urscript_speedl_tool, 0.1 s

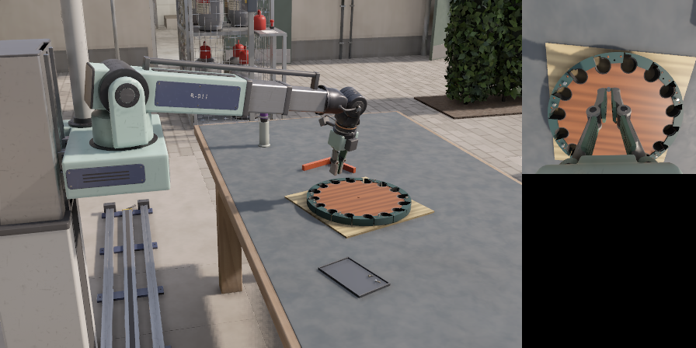R 226 633 1648, -12 97 20, 80 -2 60, 6. Base. Camera 728, 0 37 93, 100 1 0

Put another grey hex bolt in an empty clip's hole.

speedl(in_tool([0.045, 0.025, 0.113, 0.01, 0.22, 0.01]), a=5)
rq_move(254)
set_base([0.000, 0.000, 0.00])
